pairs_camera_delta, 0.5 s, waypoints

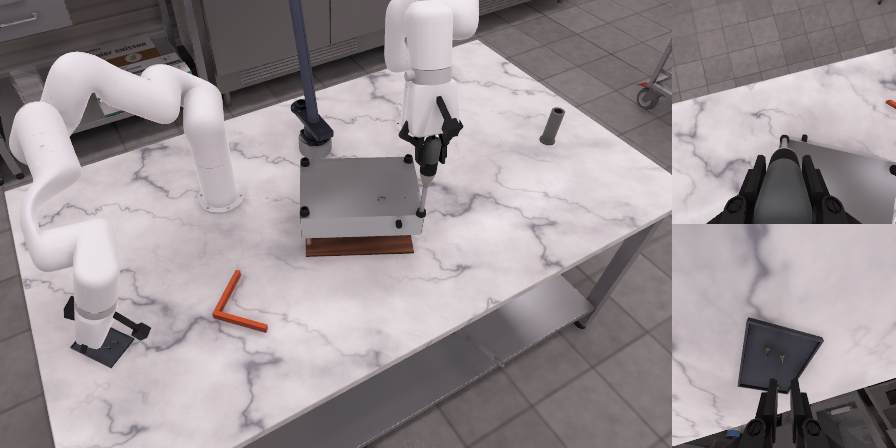R -513 240 1110, -35 59 73, -12 74 -66, 13. L 197 -148 1081, 8 87 49, -97 19 -17, 36. Camera 1049, 0 -66 -75

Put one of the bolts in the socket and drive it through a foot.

R: position x=+0 y=+0 z=+0 | L: position x=+2 y=+4 z=+7 rotation rx=+0.9 ry=+0.2 rz=-0.3 grip=-10
